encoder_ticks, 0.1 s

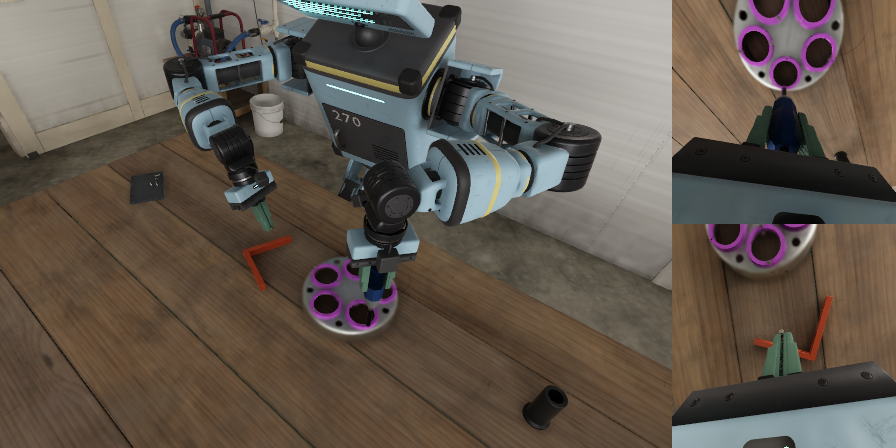R joints 116 31 -96 103 -85 61 -20, 488 -32 108, 0 41 -91, 100 -1 -1, 2. L joints 133 49 -103 93 -81 87 -92, 548 294 183, 0 0 -100, -71 71 0, 33. Torso joints 381. Base. Camera 962 460 713, -63 -39 -67, -56 83 4
3368,2404,960,3221,1076,2740,1821,2,3560,2602,871,3111,1124,3034,1005,33,381,0,0,2048

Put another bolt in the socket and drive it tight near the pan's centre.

3366,2396,961,3220,1069,2735,1824,0,3559,2603,871,3111,1124,3032,1004,0,381,0,0,2048
